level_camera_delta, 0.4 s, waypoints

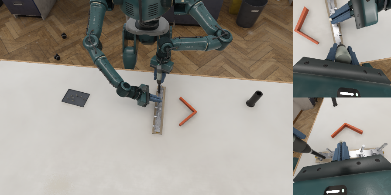R 38 927 543, 85 52 0, 0 0 -100, 3. L 41 867 640, -12 97 -23, -88 0 48, 32. Base. Camera 1035, -3 86 52, 100 3 0

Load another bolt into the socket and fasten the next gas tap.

R500503500500500500498 L500497500500500500468
